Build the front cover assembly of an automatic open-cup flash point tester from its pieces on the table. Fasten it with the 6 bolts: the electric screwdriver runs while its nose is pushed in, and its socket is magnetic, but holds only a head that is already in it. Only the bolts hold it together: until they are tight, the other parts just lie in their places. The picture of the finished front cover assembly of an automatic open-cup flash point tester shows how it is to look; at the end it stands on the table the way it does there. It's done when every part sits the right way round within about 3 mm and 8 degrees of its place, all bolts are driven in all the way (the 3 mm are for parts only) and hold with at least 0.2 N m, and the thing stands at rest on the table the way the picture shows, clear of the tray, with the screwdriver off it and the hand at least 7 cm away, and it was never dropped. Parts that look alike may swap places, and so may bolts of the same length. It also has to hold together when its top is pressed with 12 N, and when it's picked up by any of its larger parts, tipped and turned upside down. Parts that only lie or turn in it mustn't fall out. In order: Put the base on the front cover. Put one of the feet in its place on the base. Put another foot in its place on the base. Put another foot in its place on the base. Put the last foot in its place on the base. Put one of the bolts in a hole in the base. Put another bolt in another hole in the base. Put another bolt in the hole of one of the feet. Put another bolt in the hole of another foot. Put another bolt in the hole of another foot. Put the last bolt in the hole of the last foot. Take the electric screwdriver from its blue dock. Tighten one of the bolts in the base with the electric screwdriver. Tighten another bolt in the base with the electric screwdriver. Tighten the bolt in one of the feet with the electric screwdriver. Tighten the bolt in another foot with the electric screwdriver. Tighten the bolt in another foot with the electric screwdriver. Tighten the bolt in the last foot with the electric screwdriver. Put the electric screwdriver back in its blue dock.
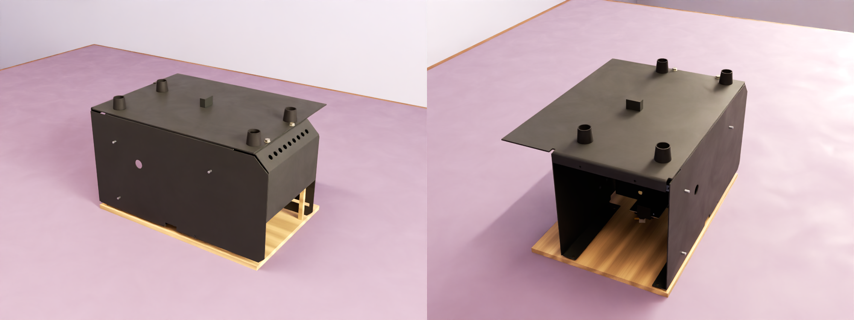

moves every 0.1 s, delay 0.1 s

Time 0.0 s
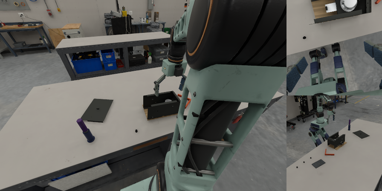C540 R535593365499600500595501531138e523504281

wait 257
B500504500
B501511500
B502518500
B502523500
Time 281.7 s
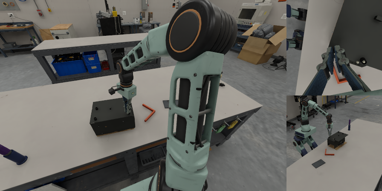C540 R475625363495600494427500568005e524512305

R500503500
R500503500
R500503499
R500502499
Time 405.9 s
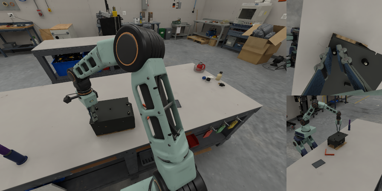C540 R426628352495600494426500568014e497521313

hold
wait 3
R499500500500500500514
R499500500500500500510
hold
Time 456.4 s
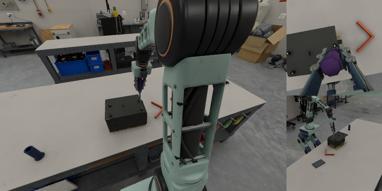C540 R494601390491596525595501532027e515507291

hold
hold
hold
hold
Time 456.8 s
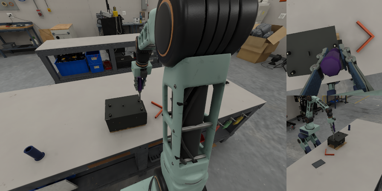C540 R494601390491596525595501532027e515507291

R501498500
R500497500
R500497500
hold
hold
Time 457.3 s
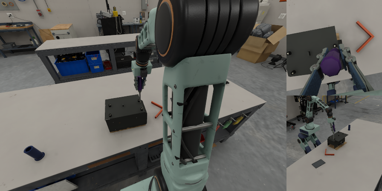C540 R494600391491596525595501532027e515507291

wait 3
R501500500
R501501500
R501502499
R500502499
R500502500
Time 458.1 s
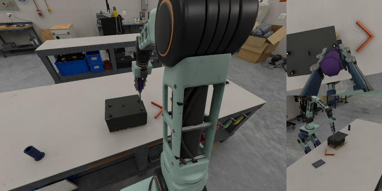C540 R495601390490596525595501532027e515507291

R500499500
hold
hold
hold
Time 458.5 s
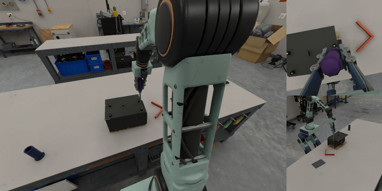C540 R495601390491596525595501532027e515507291

hold
hold
hold
hold
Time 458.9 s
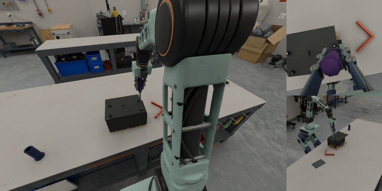C540 R495601390491596525595501532027e515507291

hold
R500500500
R501501499
hold
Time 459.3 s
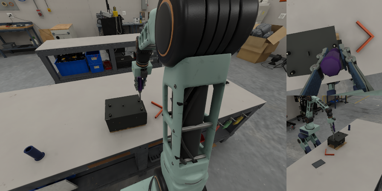C540 R495601390490596525595501532027e515507291

R502500499
R502500499
R502499499
hold
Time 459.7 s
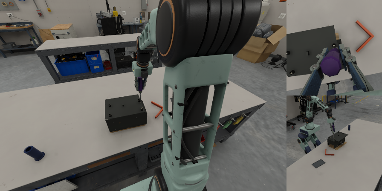C540 R495601390490596525595501532027e515507290

R502500500
R501500500
hold
hold
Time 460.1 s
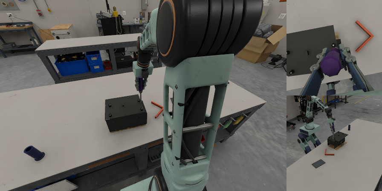C540 R496601390490596525595501532027e516506290

hold
hold
R500502500
R500503500
R500504500
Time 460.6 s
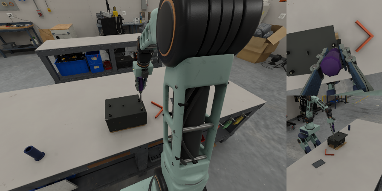C540 R496601390490596525595501532027e516506291

R500504500
R500504500
R500505500
hold
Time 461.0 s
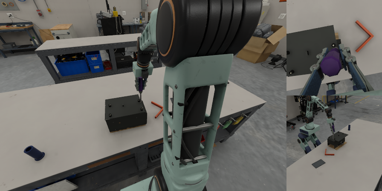C540 R496602390490596525595501532027e516507291

hold
hold
R501505500
hold
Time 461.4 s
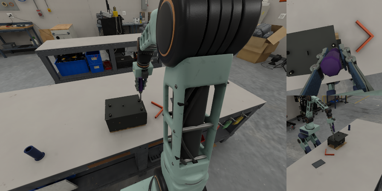C540 R496602390490596525595501532027e516507291

hold
R500505500
hold
hold
hold
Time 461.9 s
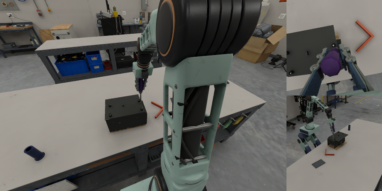C540 R496602390490596525595501532027e516507291

hold
hold
hold
hold
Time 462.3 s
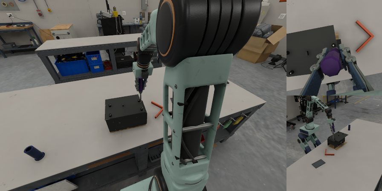C540 R496602390490596525595501532027e516507291

R500506500
hold
R501505500
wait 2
R500505500
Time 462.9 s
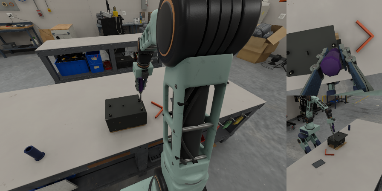C540 R496602390490596525595502532027e516507291

hold
hold
hold
hold
hold
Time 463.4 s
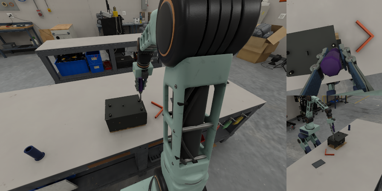C540 R496602390490596525595501532027e516507291

hold
R501506500
hold
R500505500
R500505500
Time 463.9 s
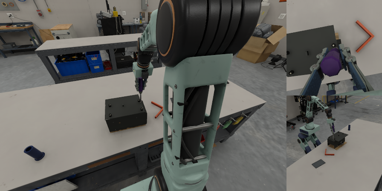C540 R496602390490596525595502532027e516507291

hold
hold
hold
hold
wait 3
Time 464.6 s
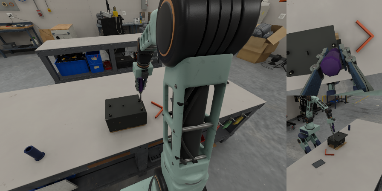C540 R496602390490596525595501532027e516507291

hold
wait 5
R501503500
R501499500
R501494499
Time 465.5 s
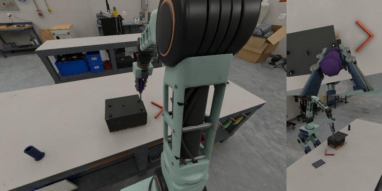C540 R496602390490596525595501532027e516507291

R501491499
R499488501
R498491504500501500500
R497495505
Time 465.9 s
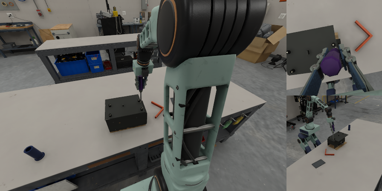C540 R496599390491596525595501532027e516506290

R498498503
hold
hold
hold
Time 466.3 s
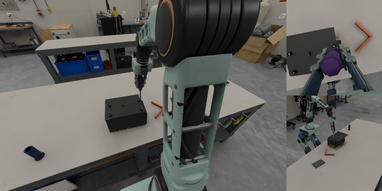C540 R495598391491596525595501531027e515507291

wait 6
R500501499
R499503498
R499504498
R500504498
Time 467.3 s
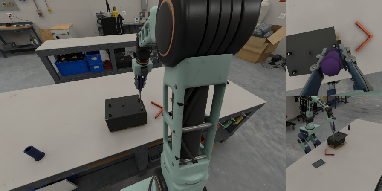C540 R495599391491596525595501531027e515507290

R500503498
R500502499
R500502500
R500503500
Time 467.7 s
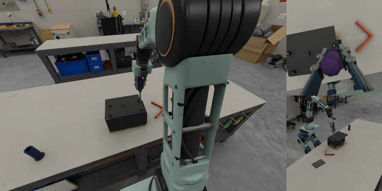C540 R495600390491596525595501531027e515507290

R500503500
R500502500
R500501500
R499502500
